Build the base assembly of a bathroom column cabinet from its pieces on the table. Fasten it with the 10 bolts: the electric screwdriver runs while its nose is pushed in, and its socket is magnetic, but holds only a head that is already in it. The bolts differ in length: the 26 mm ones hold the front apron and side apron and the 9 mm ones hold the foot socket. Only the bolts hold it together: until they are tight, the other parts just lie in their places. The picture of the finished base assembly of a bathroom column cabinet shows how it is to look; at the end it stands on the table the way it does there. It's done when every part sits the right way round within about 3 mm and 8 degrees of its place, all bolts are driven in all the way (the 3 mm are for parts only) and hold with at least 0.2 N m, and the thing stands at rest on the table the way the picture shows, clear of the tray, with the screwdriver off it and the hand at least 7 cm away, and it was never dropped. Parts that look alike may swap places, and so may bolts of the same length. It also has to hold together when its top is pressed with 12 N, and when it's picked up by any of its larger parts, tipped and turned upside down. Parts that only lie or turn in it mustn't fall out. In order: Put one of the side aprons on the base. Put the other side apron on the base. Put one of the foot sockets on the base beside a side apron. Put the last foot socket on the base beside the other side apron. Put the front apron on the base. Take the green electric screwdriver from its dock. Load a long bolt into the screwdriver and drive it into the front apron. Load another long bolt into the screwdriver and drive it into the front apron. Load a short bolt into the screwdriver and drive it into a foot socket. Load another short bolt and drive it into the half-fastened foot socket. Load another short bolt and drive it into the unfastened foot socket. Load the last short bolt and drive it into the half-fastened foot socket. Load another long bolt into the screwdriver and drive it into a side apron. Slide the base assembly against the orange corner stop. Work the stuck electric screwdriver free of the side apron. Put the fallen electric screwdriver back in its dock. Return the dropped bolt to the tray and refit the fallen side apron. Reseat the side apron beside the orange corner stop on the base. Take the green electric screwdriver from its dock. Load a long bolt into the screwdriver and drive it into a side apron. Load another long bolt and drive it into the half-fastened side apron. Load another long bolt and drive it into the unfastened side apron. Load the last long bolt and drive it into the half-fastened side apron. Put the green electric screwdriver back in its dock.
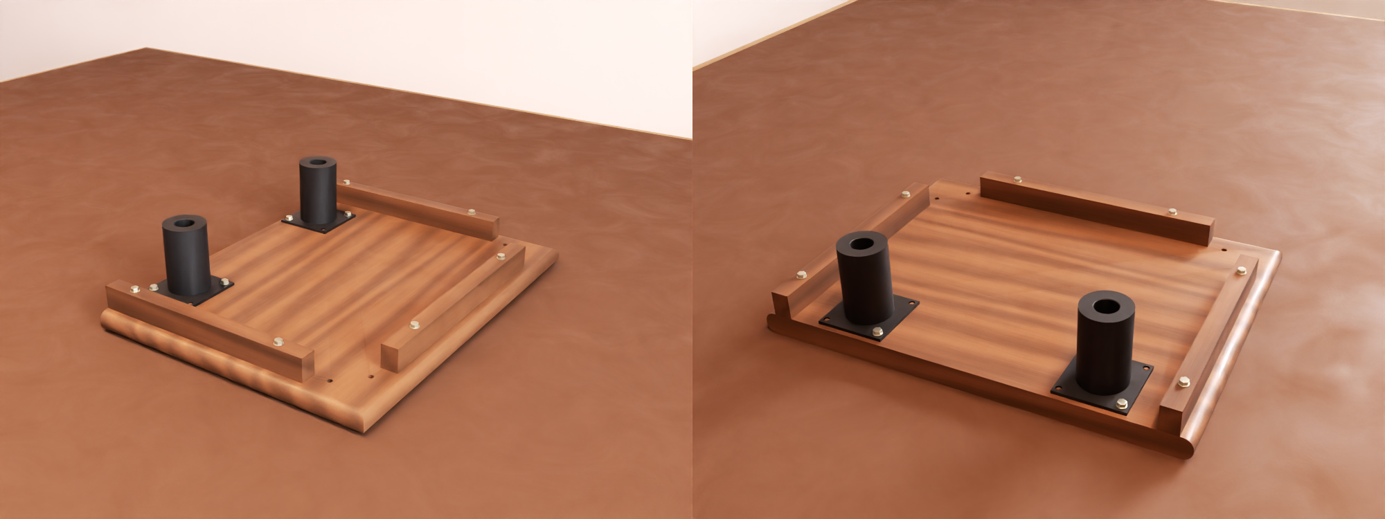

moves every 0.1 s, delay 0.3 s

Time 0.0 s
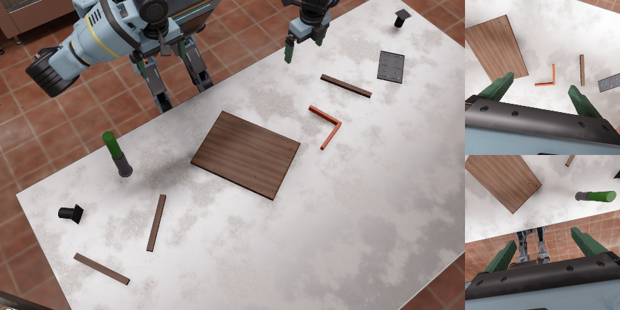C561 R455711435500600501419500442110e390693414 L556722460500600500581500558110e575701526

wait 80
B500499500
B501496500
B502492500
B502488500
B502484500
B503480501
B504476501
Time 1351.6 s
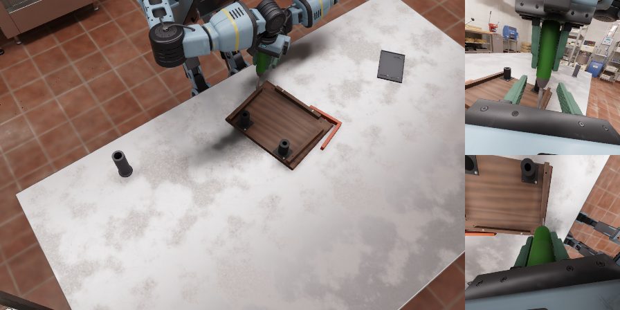C561 R527756477495600502407495536033e459701447 L530762484464502407407503536060e612745578

hold
hold
hold
hold
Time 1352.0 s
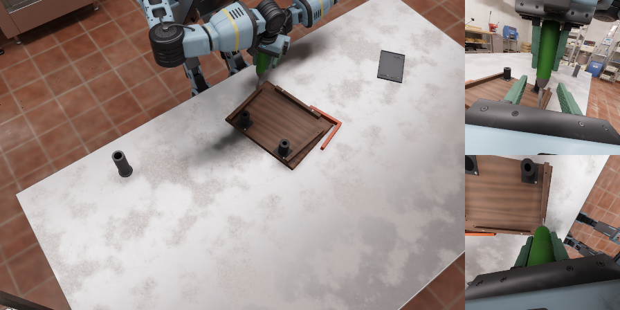C561 R527757477495600502407495536033e459701446 L530762484464502407407503536060e612745578

R501501499
hold
R502500498
hold
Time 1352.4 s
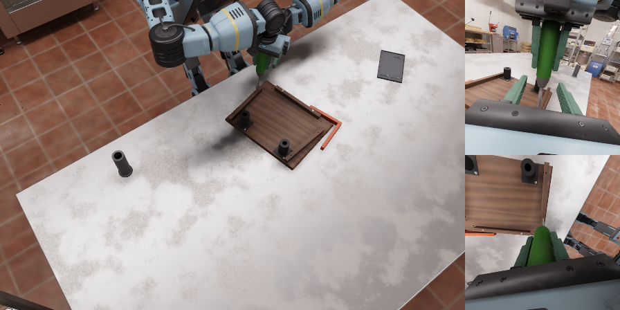C561 R527757477496600502407495536033e459701446 L530762484464502407407503536060e612745578

hold
R501500499 L500500500
hold
hold
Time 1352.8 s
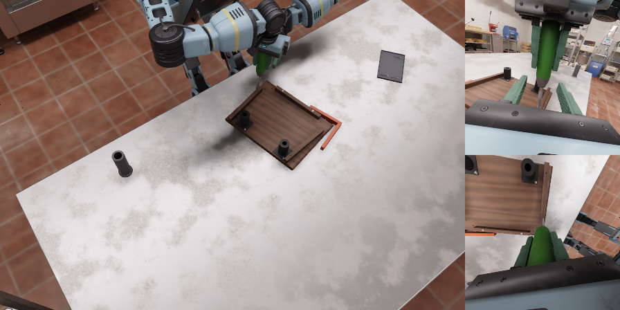C561 R528757477495600503407494536033e459702447 L530762484464502407407503536060e612745578

hold
hold
hold
hold
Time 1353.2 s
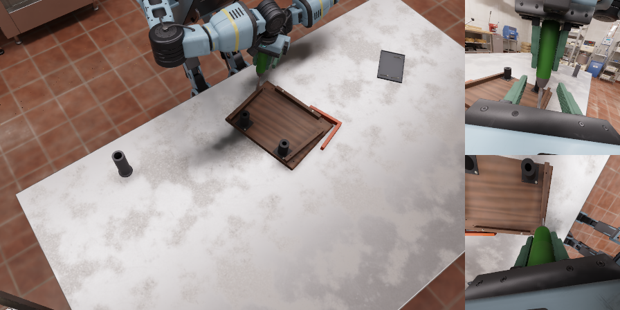C561 R528757477495600502407495536033e459701446 L530762484464502407407503536060e612745578

hold
hold
hold
R501500498498500495490
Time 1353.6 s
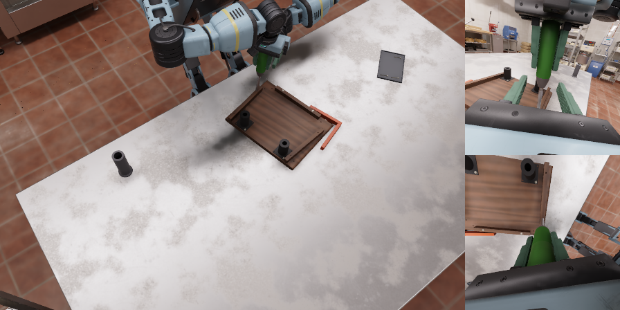C561 R528757477495600503407495536033e459702446 L530762484464502407407503536060e612745578

R501500498498500495490
R501500499498500496490
hold
R502501498
